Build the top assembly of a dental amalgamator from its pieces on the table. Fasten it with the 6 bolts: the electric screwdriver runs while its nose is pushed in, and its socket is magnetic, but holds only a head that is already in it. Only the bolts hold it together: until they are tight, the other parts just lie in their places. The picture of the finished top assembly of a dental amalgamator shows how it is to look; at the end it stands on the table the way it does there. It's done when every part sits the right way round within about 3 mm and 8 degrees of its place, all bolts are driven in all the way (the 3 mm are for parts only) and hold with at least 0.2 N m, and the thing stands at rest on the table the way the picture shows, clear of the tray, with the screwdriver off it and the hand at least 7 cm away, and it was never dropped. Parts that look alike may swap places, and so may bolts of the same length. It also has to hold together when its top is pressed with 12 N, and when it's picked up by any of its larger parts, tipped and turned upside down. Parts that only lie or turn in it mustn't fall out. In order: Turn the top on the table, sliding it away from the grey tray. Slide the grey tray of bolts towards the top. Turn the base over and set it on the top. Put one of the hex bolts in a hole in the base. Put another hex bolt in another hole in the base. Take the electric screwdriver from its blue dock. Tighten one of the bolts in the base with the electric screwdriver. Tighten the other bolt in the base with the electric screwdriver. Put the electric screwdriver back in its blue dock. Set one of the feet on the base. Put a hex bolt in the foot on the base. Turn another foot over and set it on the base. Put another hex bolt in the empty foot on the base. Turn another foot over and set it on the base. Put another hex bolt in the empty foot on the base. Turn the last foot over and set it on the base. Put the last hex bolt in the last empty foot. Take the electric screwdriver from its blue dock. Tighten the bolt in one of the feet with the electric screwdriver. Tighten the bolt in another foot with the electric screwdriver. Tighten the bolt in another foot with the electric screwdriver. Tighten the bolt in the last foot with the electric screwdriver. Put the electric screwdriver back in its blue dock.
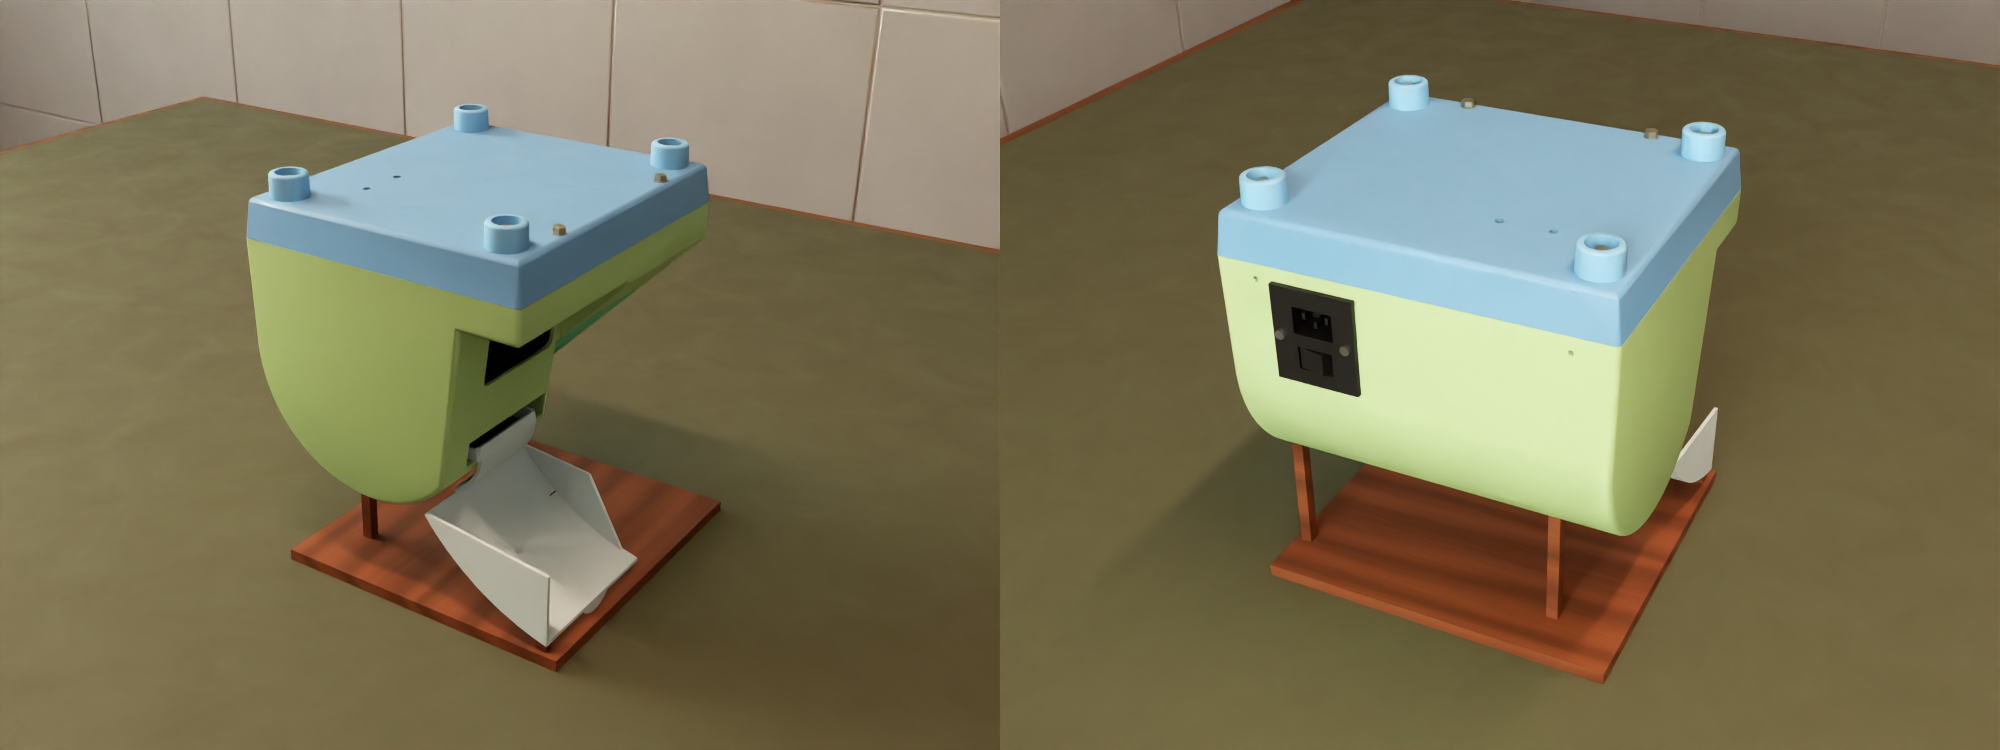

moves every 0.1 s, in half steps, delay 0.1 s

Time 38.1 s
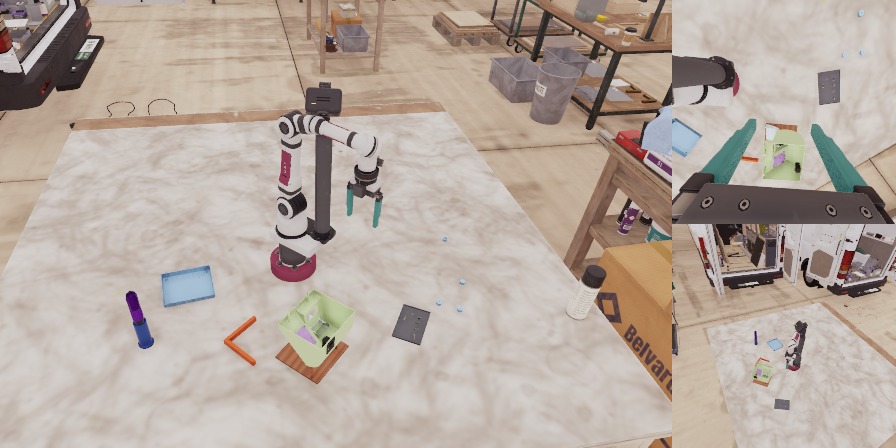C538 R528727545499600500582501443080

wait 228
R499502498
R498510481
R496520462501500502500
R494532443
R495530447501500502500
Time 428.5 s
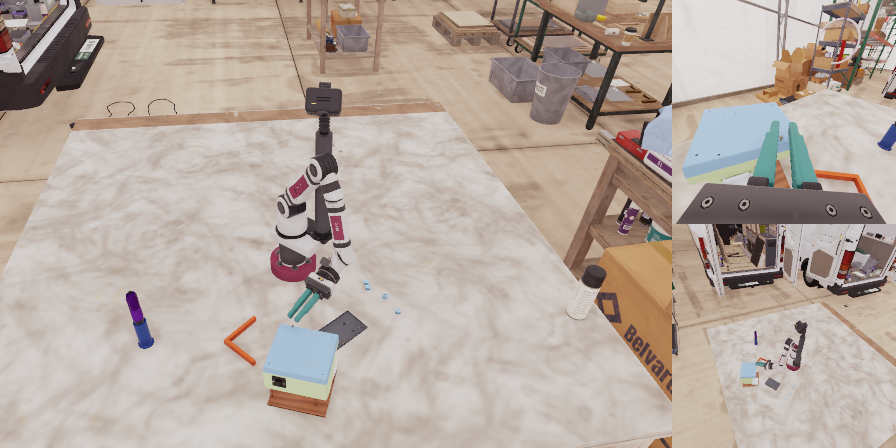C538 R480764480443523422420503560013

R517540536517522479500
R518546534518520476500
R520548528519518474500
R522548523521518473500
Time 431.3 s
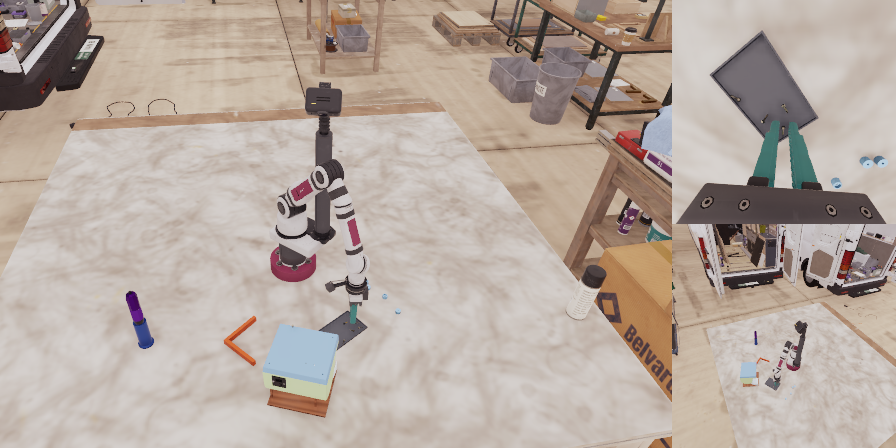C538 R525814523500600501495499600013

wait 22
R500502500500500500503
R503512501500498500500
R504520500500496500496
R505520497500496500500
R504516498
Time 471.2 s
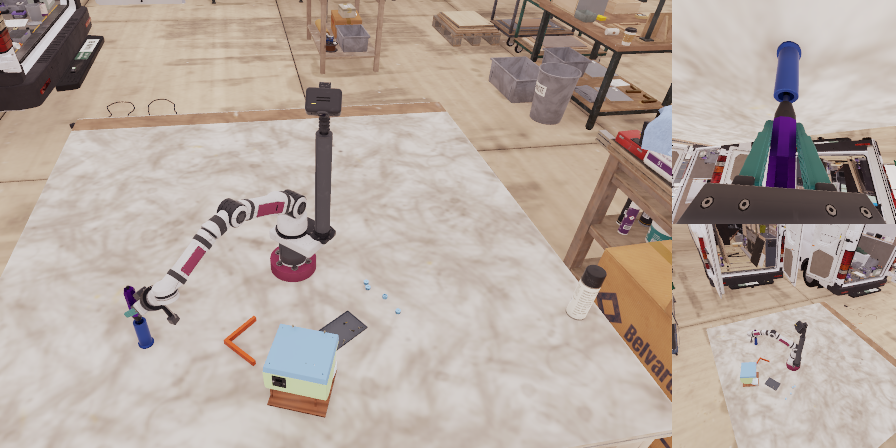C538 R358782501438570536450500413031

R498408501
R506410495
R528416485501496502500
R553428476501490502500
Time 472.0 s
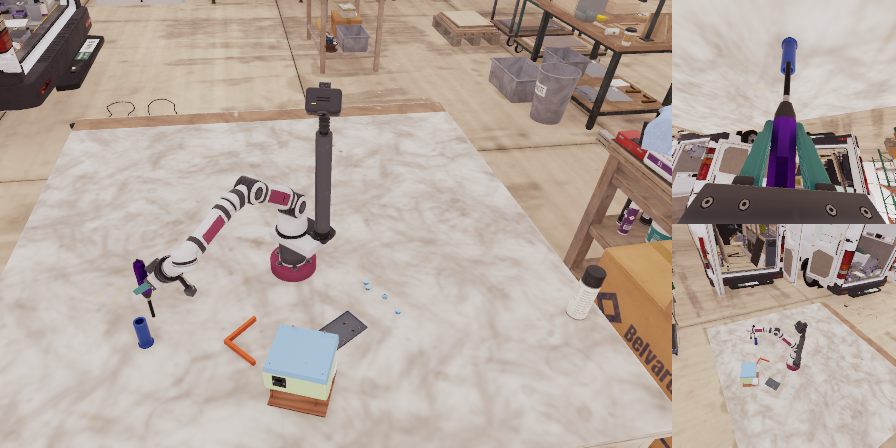C538 R376752494434569528461500408031

R599470470499486498500
R601470471499484498500
R602472473502484499500
R601474476502484499500
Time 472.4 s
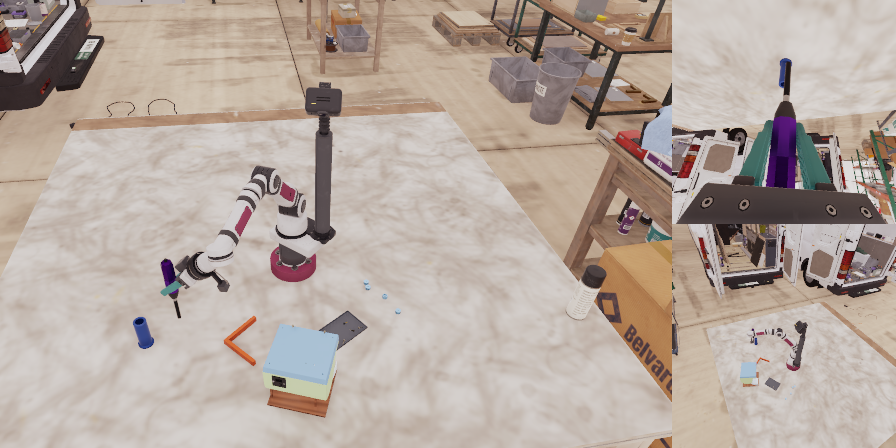C538 R397745488431569520472500404031

R601478480499484498500
R604478483499482498500
R605478485500482500500
R603480486500482500500
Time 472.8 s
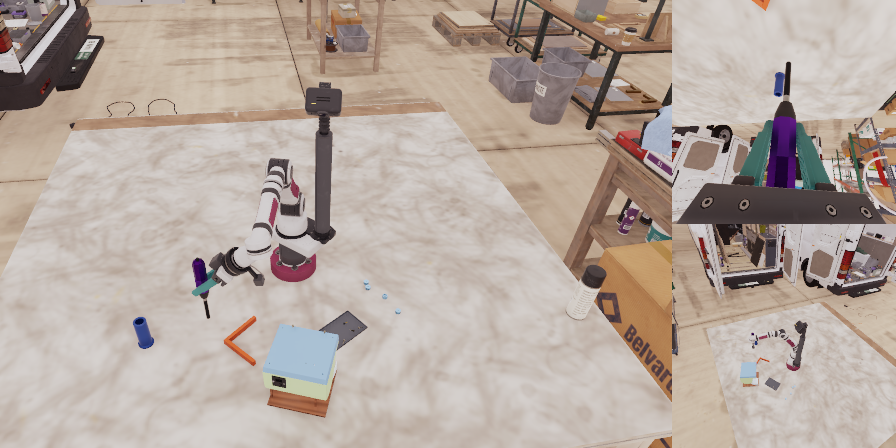C538 R419740484429570511485500401030

R604484487501480497500
R607486488501480497500
R606484487500480500500
R606482487500480500500
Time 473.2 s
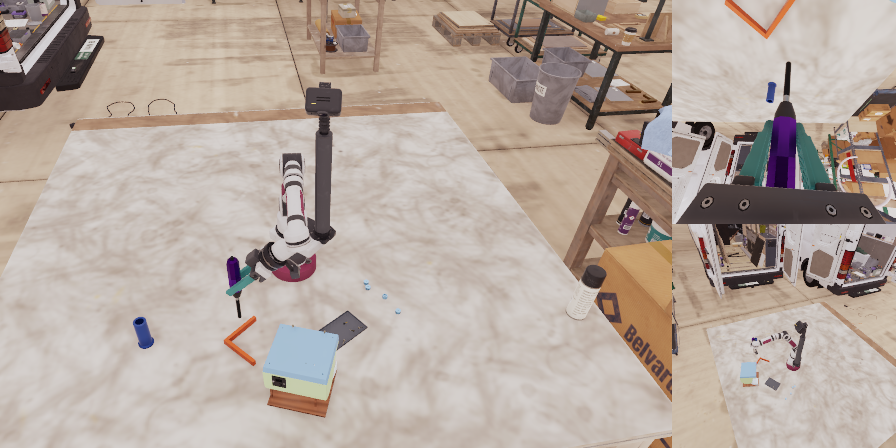C538 R442736481428570501499500400030

R609484488499478498500
R605488489499478498500
R595490492500478500500
R581496494500480500500
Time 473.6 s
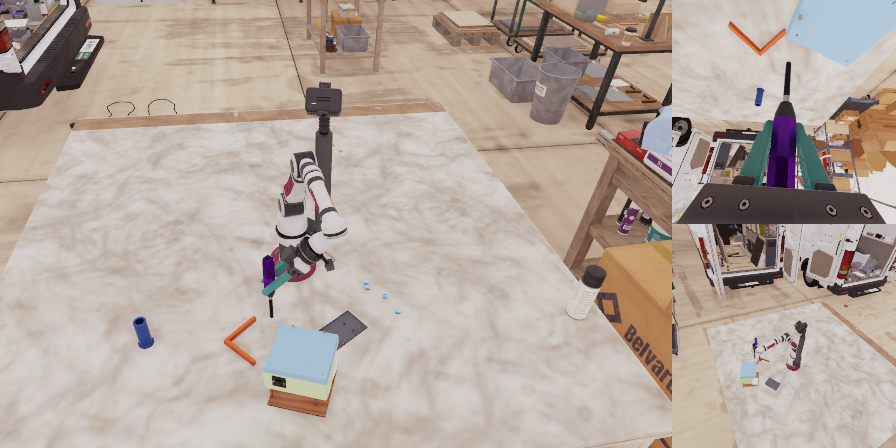C538 R464733479429570489515500401030

R562508496500484500500
R542516496499490498500
R521518497501494497500
R509516500
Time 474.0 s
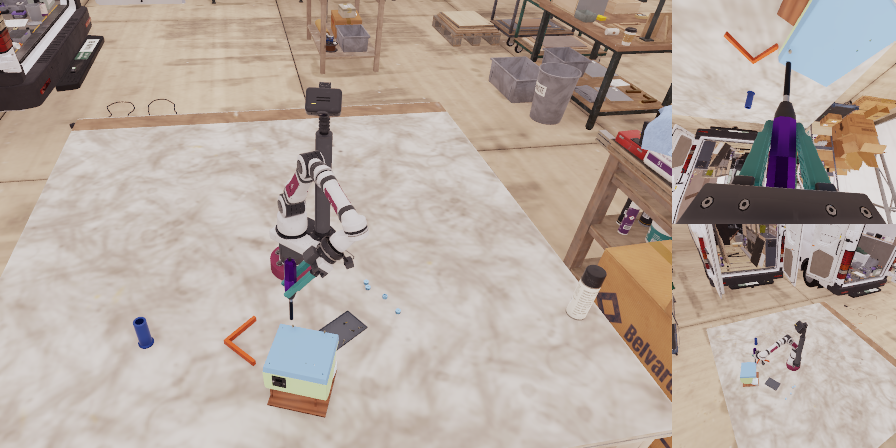C538 R476735478431570482525500403030

R503508501
hold
hold
hold
hold
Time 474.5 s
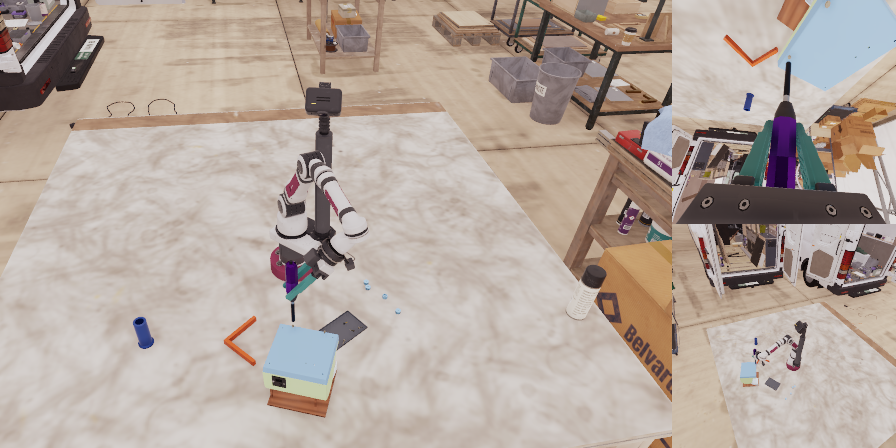C538 R476736478431570482526500403030

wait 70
R500502500
R500512500
R499518498
R499514498
R500508500
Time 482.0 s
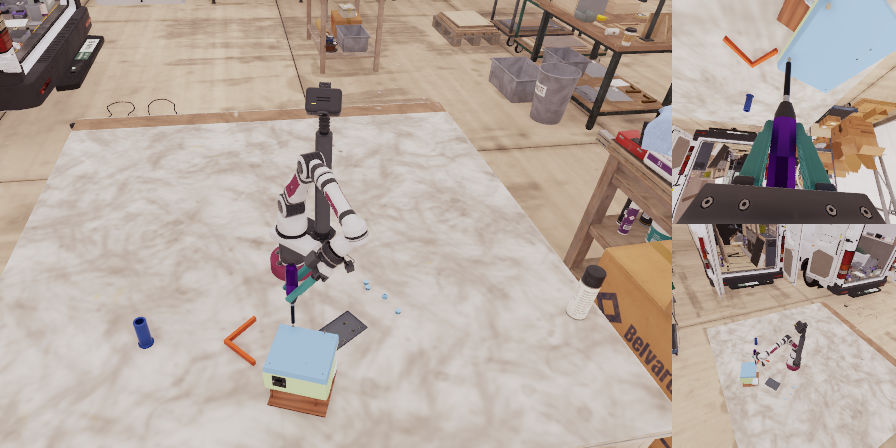C538 R476739478431570482526500403030

R500506500
R500504500
R500502500
R500502500
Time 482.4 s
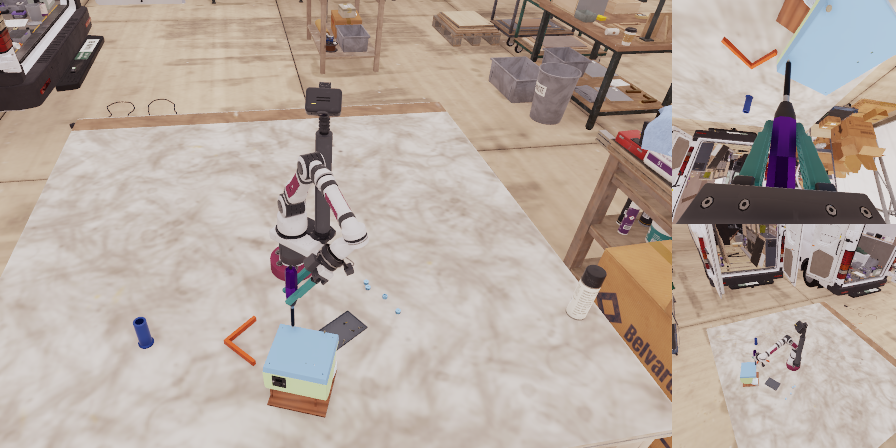C538 R476741477431570482526500403030

hold
hold
hold
hold
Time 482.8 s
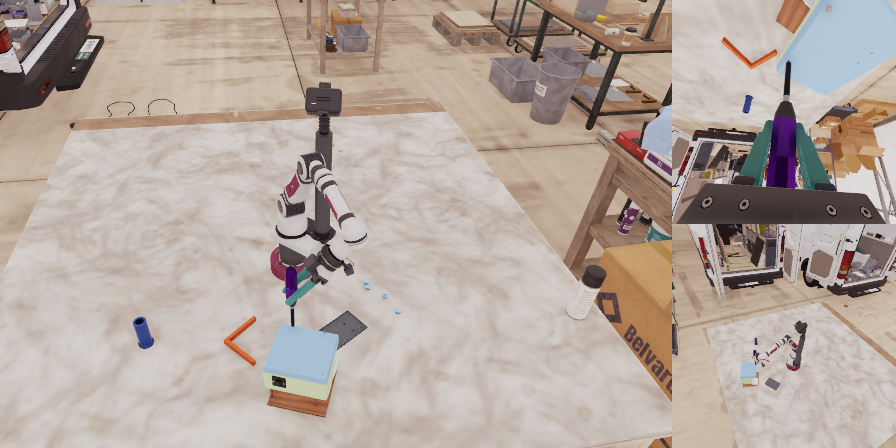C538 R476741477431570482526500403030

hold
hold
hold
hold
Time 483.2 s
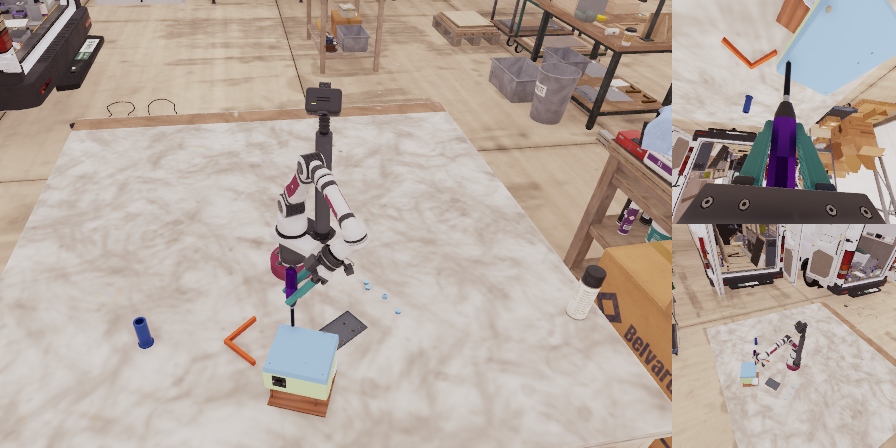C538 R476741477431570482526500403030

hold
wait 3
R500504500
R500506500
R499508498
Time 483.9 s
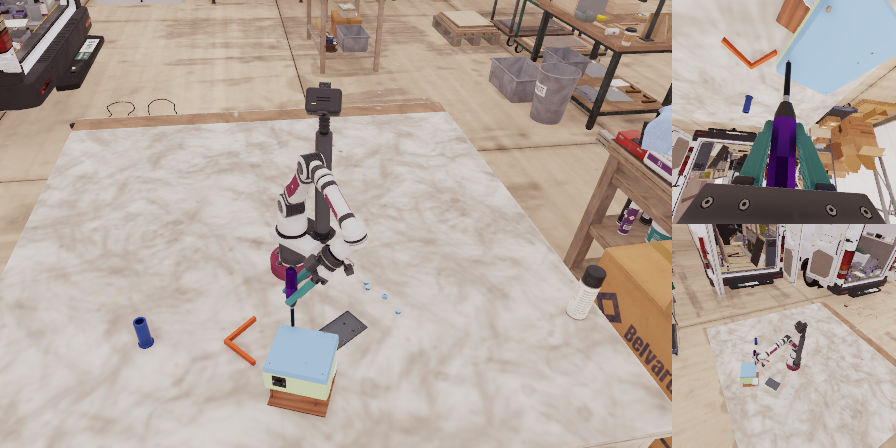C538 R476741477431570482526500403030

R499508498
hold
R500506500
R500506500498500501500
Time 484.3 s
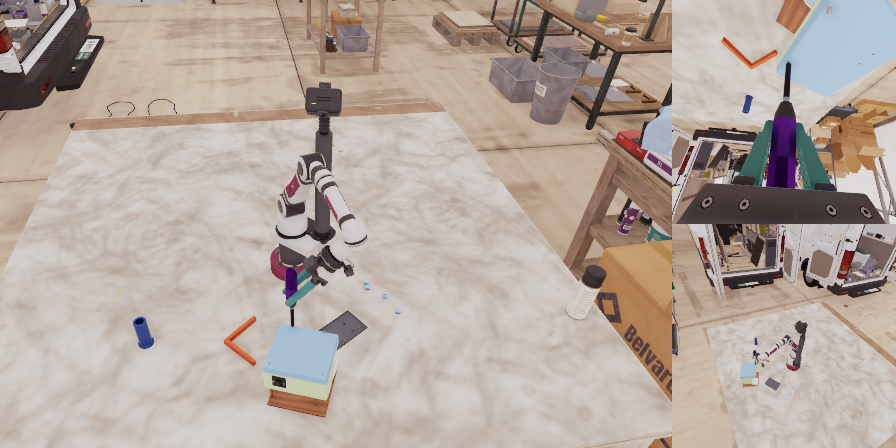C538 R476742477431570482526500403030

R498506501
hold
R498504501500500500500
hold
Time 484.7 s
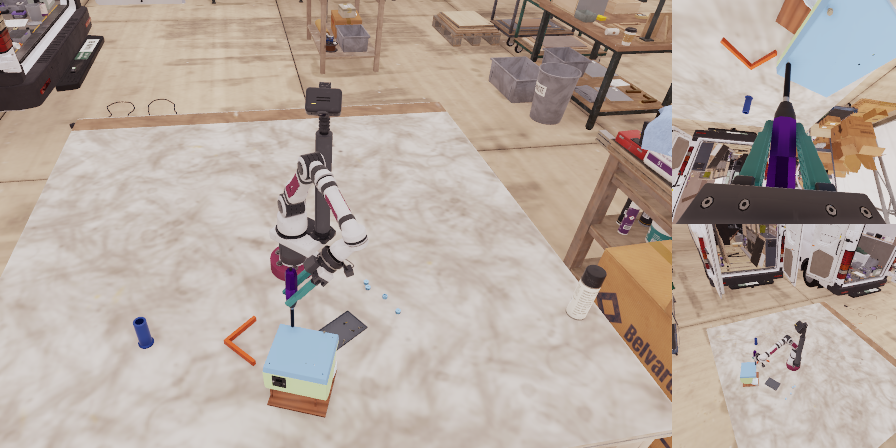C538 R476742477431570481526500403030

R499504498
R499506498
R501506497
R502504499
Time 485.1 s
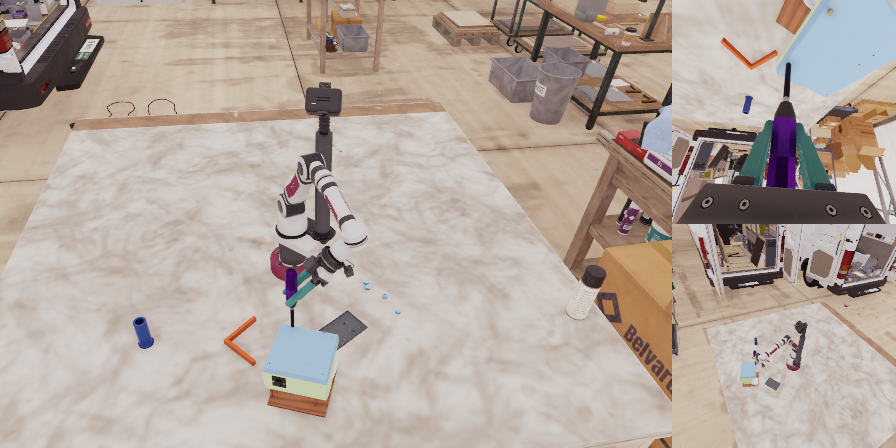C538 R476742477431570482526500403030

hold
hold
R501504502
hold
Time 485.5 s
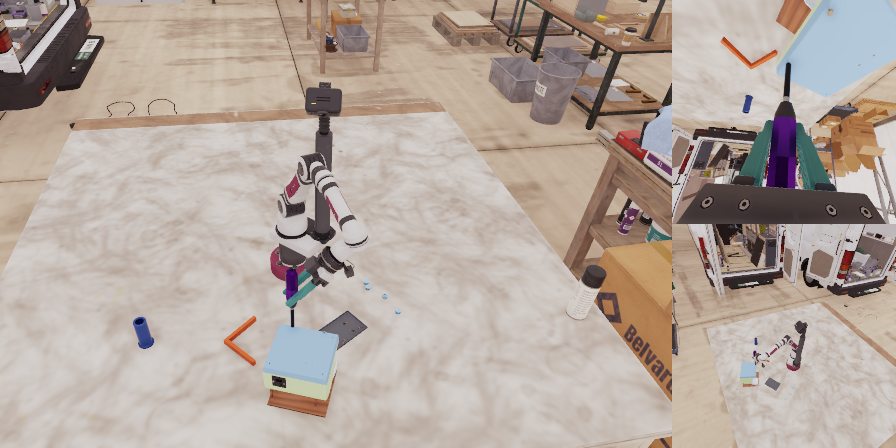C538 R476742477430569482526500403030

hold
R498506501
hold
hold
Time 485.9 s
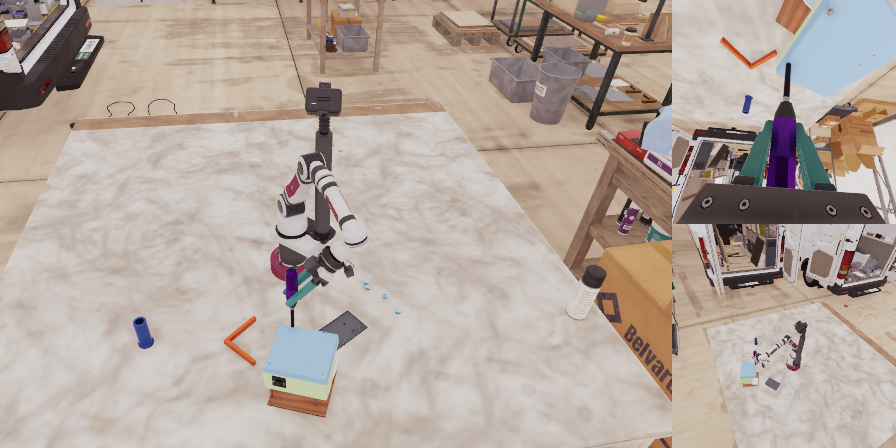C538 R476743478431570481526500403030

hold
hold
hold
R499504498
